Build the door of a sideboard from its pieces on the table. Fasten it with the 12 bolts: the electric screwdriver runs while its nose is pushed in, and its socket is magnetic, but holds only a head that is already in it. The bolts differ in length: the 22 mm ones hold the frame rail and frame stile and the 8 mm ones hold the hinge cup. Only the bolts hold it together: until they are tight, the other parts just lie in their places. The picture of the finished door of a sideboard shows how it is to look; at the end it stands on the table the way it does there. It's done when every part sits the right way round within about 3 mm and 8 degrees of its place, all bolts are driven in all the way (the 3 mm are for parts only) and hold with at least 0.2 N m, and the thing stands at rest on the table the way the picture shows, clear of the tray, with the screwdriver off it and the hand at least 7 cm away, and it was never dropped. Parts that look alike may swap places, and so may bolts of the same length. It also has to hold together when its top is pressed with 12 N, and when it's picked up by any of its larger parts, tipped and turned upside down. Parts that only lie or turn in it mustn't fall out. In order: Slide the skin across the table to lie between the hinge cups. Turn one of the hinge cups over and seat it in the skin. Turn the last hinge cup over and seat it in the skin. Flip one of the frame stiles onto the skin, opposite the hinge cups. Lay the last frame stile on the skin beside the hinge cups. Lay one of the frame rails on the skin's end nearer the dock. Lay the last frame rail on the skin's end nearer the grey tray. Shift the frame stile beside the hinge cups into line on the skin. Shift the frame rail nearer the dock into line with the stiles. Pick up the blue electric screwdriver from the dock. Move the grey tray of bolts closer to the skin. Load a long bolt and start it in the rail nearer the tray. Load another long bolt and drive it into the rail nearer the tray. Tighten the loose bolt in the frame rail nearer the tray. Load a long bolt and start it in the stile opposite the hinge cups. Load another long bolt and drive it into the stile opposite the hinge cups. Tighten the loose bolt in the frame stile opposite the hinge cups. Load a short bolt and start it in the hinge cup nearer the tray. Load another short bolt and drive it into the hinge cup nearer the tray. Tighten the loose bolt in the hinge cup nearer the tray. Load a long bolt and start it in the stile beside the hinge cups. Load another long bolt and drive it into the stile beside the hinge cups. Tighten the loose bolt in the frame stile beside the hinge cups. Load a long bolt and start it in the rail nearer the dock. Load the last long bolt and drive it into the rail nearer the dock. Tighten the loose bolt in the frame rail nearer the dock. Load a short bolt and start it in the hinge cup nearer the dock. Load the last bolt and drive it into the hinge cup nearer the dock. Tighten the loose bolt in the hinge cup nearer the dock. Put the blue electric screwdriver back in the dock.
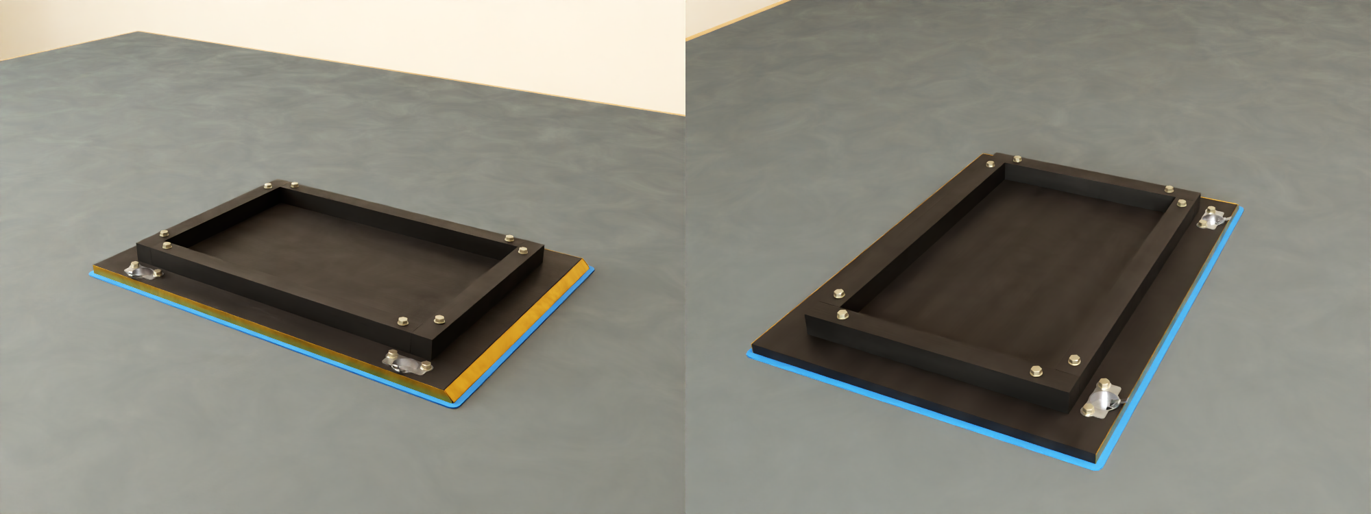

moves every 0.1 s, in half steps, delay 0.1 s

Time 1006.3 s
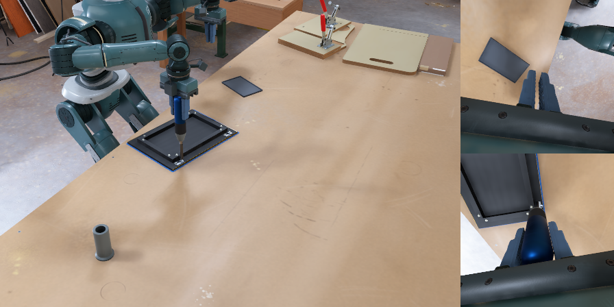C535 R466705588499600499579500438035e392654575 L484699713501600500412501547007e503670780

R498514500
hold
R500508500
R500502500
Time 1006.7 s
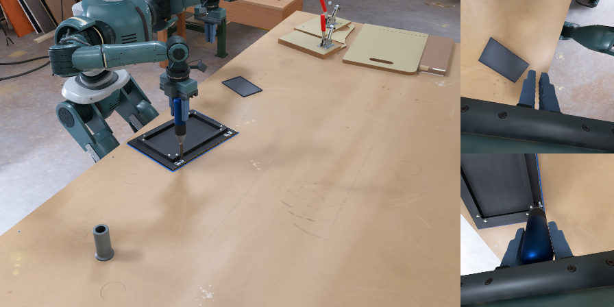C535 R466706588499600499579500438035e392655575 L484699713501600500412501547007e503670780

R500496500
hold
hold
hold
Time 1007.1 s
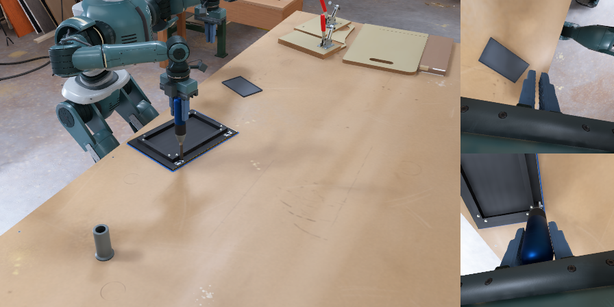C535 R466706588499600499579500438035e392655575 L484699713501600500412501547007e503670780

hold
hold
hold
hold
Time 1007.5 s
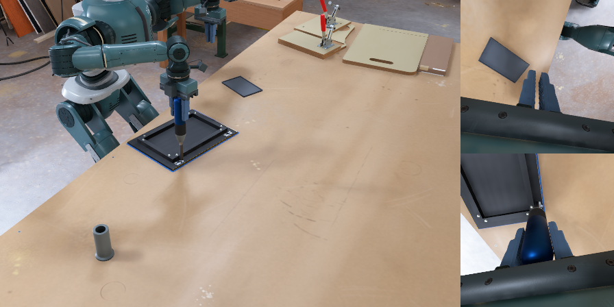C535 R466706588499600499579500438035e392655575 L484699713501600500412501547007e503670780

R500504500
R500508500
R500510500
R500512500
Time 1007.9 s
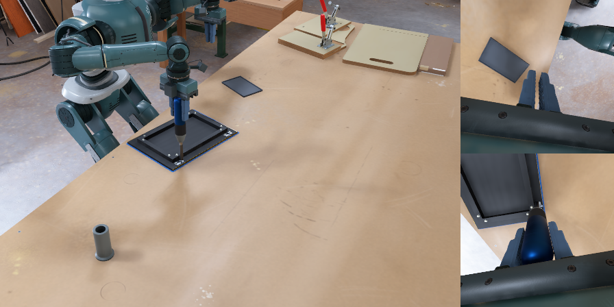C535 R466706588499600499579500438035e392655575 L484699713501600500412501547007e503670780

hold
hold
R500508500
hold
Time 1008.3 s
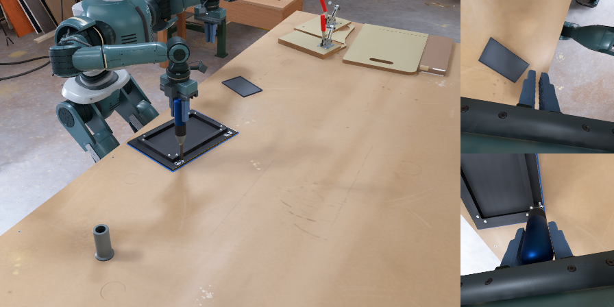C535 R466707588499600499579500438035e392655575 L484699713501600500412501547007e503670780

hold
hold
hold
R500508500
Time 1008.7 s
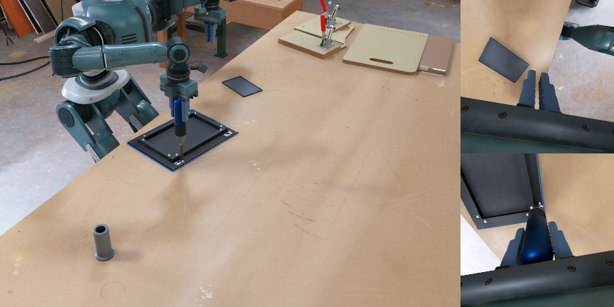C535 R466707588499600499579500438035e392655575 L484699713501600500412501547007e503670780

hold
hold
hold
hold
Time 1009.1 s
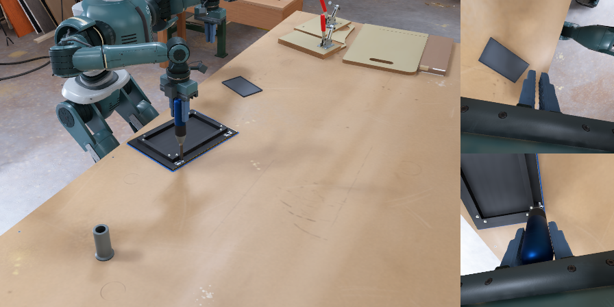C535 R466707588499600499579500439035e392655575 L484699713501600500412501547007e503670780

hold
hold
hold
R500508500
hold
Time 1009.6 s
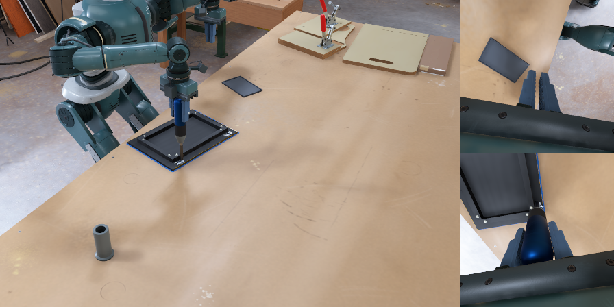C535 R466707588499600499579500438035e392655575 L484699713501600500412501547007e503670780

hold
hold
hold
hold
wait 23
